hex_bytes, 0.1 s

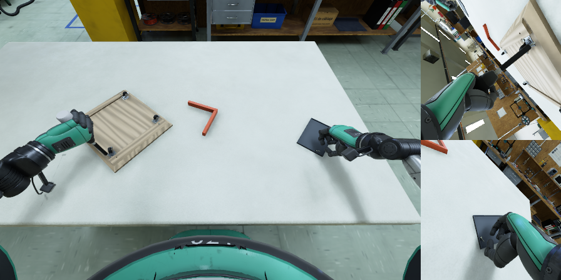R 394 536 316, -2 100 8, -20 -8 98, 2, tips 17 35 106, 18 59 108, 6 43 74, -10 40 66, -22 39 60. L -375 398 343, -26 10 96, -96 -12 -25, 0, tips 35 -64 102, 20 -39 66, 5 -37 67, -9 -34 62, -22 -32 59. Base. Head 0 52. Camera 562, 0 84 54, 100 0 0

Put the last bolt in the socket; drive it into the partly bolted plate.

800800800800800800FB4800800800800800800800800800800800800800800800800800800800800800FFF800800800800800800800800800800800800800800800800800800800800
